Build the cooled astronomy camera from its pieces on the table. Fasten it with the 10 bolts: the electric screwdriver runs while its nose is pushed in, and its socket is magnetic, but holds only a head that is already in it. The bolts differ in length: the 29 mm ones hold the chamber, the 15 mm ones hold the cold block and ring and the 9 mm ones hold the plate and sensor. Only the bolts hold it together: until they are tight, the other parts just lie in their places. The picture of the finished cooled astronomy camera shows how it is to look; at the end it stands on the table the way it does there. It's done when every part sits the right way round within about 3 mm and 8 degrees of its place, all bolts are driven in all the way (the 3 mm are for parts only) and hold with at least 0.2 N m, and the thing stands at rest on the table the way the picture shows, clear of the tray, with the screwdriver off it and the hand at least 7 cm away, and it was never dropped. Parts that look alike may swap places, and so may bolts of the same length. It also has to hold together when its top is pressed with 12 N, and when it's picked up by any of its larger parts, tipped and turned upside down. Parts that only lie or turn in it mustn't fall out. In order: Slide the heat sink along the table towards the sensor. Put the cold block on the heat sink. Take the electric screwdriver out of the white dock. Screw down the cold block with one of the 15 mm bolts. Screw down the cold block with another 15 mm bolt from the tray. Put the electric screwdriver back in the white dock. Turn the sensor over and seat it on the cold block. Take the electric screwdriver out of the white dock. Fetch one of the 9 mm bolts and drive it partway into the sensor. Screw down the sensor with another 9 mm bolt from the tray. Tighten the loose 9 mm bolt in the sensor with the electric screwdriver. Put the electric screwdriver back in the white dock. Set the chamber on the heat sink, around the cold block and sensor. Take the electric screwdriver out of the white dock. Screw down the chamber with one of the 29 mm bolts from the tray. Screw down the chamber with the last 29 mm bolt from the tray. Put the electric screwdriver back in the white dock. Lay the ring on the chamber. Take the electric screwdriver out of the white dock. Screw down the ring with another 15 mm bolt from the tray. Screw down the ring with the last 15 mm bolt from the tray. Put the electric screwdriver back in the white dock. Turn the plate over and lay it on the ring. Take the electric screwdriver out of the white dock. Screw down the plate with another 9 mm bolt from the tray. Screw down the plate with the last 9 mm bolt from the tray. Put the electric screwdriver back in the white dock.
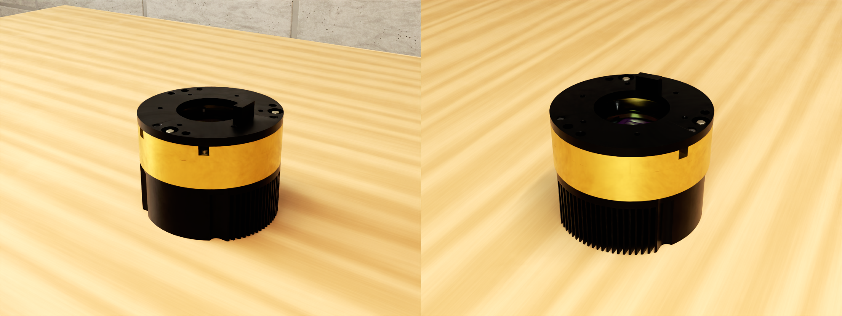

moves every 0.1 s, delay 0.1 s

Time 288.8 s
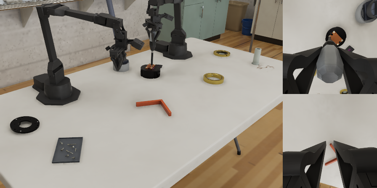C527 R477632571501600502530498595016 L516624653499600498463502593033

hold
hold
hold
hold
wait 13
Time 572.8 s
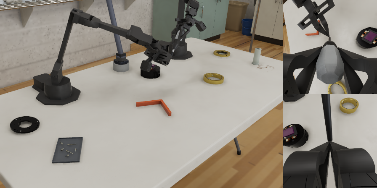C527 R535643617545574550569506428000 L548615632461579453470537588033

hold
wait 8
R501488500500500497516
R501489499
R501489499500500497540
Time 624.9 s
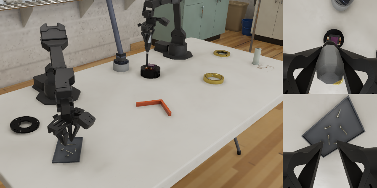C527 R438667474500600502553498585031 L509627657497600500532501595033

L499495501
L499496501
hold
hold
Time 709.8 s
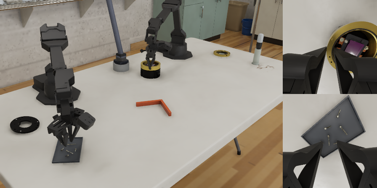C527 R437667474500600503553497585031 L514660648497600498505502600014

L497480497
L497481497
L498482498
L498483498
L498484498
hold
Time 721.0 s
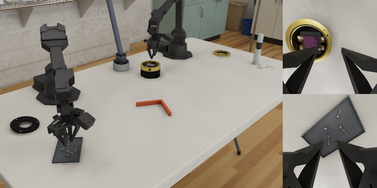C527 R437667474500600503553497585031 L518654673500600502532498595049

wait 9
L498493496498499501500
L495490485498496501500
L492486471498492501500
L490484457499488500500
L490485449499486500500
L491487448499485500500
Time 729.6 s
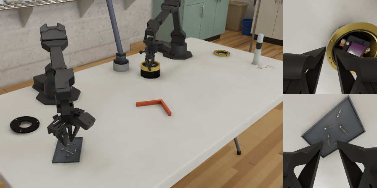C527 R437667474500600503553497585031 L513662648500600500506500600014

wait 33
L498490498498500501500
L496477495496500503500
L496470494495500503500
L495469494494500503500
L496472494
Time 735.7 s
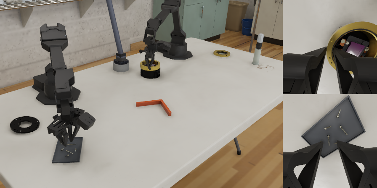C527 R437667474500600503553497585031 L513660648500600500506500600014

L492477499493510504500
L490477500493515504500
L490477501493517504500
L490476502493518504500
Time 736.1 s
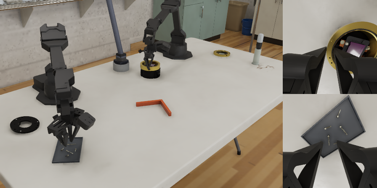C527 R437667474500600503553497585031 L511661648499600499517501599014

L491475502492517505500
L493475501493512505500
L494475499493507504500
hold
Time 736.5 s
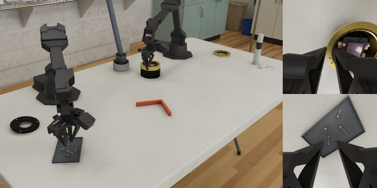C527 R437667474500600503553497585031 L510661649496600497533504594014

hold
L497476498
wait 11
L499477497
L500477496
hold
L500477496
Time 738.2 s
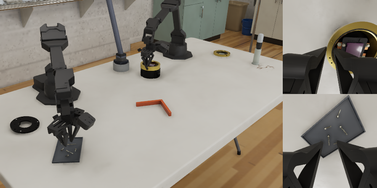C527 R437667474500600503553497585031 L509661649496600497534504594014

L500477496495500503500
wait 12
L499477497
L500477497
hold
hold
hold
L499476497
hold
hold
hold
hold
hold
hold
hold
hold
hold
hold
hold
L499477497
L499478497
L499480496
L499481496
hold
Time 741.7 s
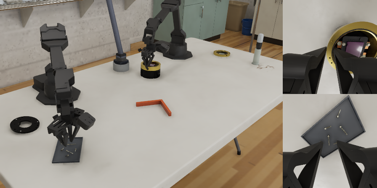C527 R437667474500600503553497585031 L510661649496600497534505594014

L499482497
L499483497
hold
hold
hold
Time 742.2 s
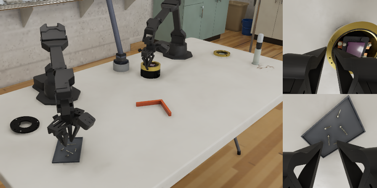C527 R437667474500600503553497585031 L510661649496600496534505594014

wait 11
L499478497
L498472497
L498469497
L497468496495500502500
hold
hold
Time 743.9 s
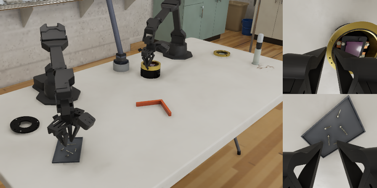C527 R437667474500600503553497585031 L510660649496600497535504594014

hold
hold
hold
hold
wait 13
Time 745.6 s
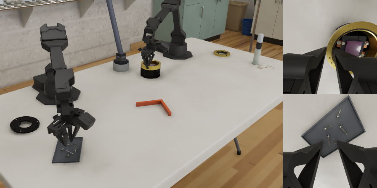C527 R437667474500600503553497585031 L510660649496600497534504594014

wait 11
L497476497
L497479498
L497480498
hold
hold
hold
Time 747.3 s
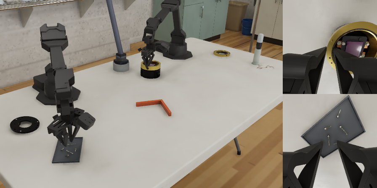C527 R437667474500600503553497585031 L510660649496600497534504594014

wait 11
L497479497
L498480497
L498481497
L498482498
L498483498
L498484498
L498484498
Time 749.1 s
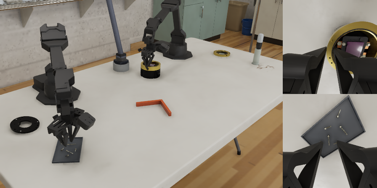C527 R437667474500600503553497585031 L510661649496600496534505594014

L498484498
hold
L498483498
hold
hold
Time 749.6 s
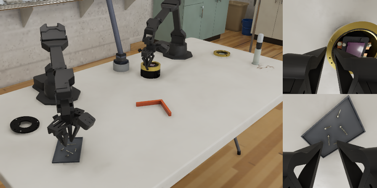C527 R437667474500600503553497585031 L510661649496600496534505594014

hold
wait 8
L498483498496500502514
L498483498496500502505
hold
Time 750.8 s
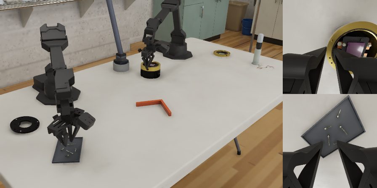C527 R437667474500600503553497585031 L510661649496600496534505594014

hold
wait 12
L498480498
L498472497
L498463497495500502540
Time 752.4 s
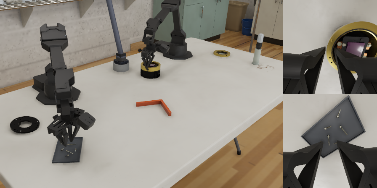C527 R437667474500600503553497585031 L510661649496600496534505594019

L497451496495500503540
L497444496494500503538
L497442497
L498446497
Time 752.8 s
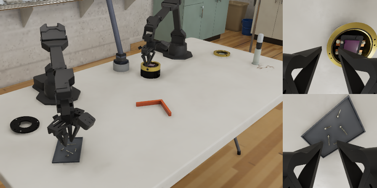C527 R437667474500600503553497585031 L510656649496600496534505594039

L499453498
L499460498
L499467498
L499471498
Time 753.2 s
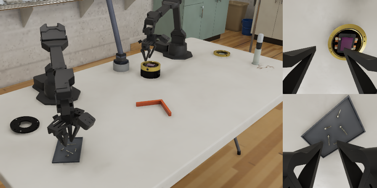C527 R437667474500600503553497585031 L510648649496600496534505594059

hold
hold
hold
hold
hold
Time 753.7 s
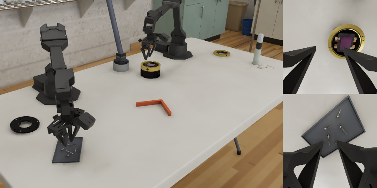C527 R437667474500600503553497585031 L510647649496600496534505594059

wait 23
L499477498
hold
hold
hold
hold
hold
hold
hold
hold
hold
hold
hold
hold
hold
hold
hold
hold
hold
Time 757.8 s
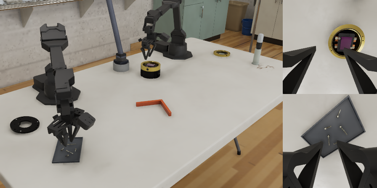C527 R437667474500600503553497585031 L510646649496600496534506594059

hold
hold
hold
hold
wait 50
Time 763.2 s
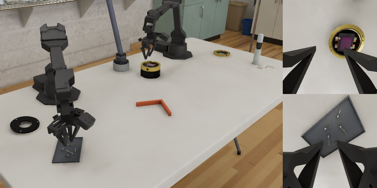C527 R437667474500600503553497585031 L510646649496600495534506594059

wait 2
L501480498
L511477493496495502500
L524474486495490502500
L541472479495483503500
L553472474495478503500
L562471474495474503500
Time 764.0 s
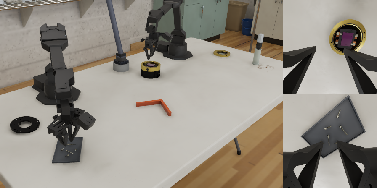C527 R437667474500600503553497585031 L515645647496600495527506596059

L568471475496472503500
L571471479496471502500
L573472482496471502500
L573472486495471502500
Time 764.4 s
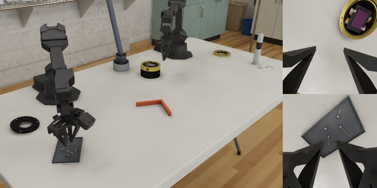C527 R437667474500600503553497585031 L535643640497600495499505600059

L573471488495471502500
L574470492495471501500
L575469496495471501500
L576470501495471501500
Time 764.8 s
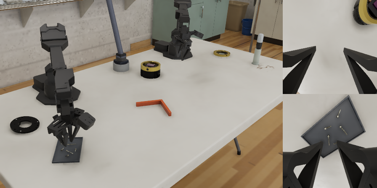C527 R437667474500600503553497585031 L557641636498600494468505595059

L576471505495471501500
L576470509495471500500
L574469512495471500500
L573468517495471500500
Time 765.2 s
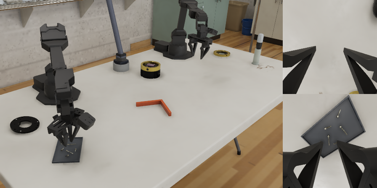C527 R437667474500600503553497585031 L580639637499600495440503580059

L571468522495471500500
L570468527495471499500
L568468529494470499500
L568468534494469498500
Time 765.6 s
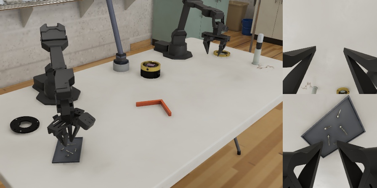C527 R437667474500600503553497585031 L602637644500600496418502557059

L570468539495469498500
L568469542495469498500
L565469543496469498500
L561467544495470498500
